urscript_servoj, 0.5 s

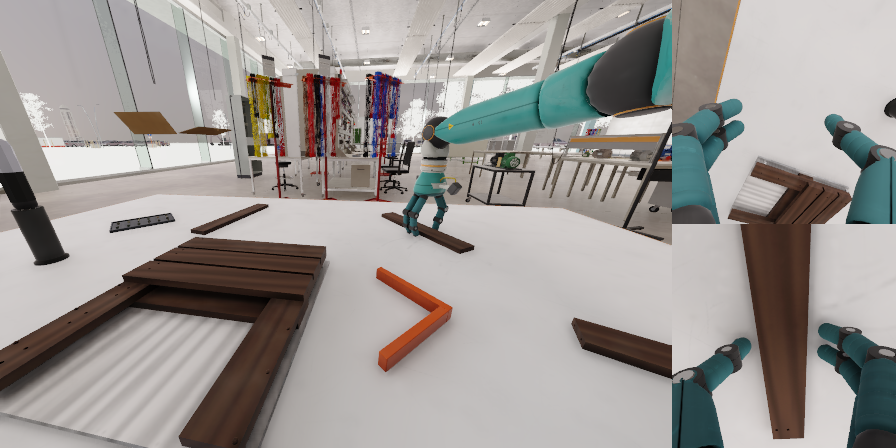R joints 71 73 -54 56 -92 80 92, 550 -536 17, -1 1 -100, 9 100 1, 65, tips 0 -41 145, 12 41 147, -12 41 146. L joints 125 70 -116 68 -61 75 -1, 601 376 169, 0 0 -100, 96 -29 0, 79, tips 0 49 145, 12 -48 147, -12 -48 146. Torso joints 418. Base. Head -30 20. Camera 182 -47 230, 81 -47 -34, -50 -87 0
servoj([1.2357, 1.2762, -0.9341, 0.9691, -1.6002, 1.3910, 1.6136]) # right
rq_move(124) # right
set_thumb([0.000, -0.041, 0.145]) # right
set_index([0.012, 0.041, 0.147]) # right
set_middle([-0.012, 0.041, 0.146]) # right
servoj([2.1831, 1.2141, -2.0307, 1.1921, -1.0577, 1.3006, -0.0214]) # left
rq_move(94) # left
set_thumb([0.000, 0.049, 0.145]) # left
set_index([0.012, -0.048, 0.147]) # left
set_middle([-0.012, -0.048, 0.146]) # left
set_torso([0.418])
set_base([0.000, 0.000, 0.0000])
set_head([-0.5237, 0.3485])

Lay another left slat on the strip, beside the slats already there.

servoj([1.2329, 1.2700, -0.9353, 0.9612, -1.6022, 1.3832, 1.6106]) # right
rq_move(148) # right
set_thumb([0.000, -0.033, 0.145]) # right
set_index([0.012, 0.034, 0.146]) # right
set_middle([-0.012, 0.035, 0.146]) # right
servoj([2.1827, 1.2120, -2.0303, 1.1891, -1.0571, 1.3018, -0.0220]) # left
rq_move(93) # left
set_base([0.000, 0.000, -0.0001])
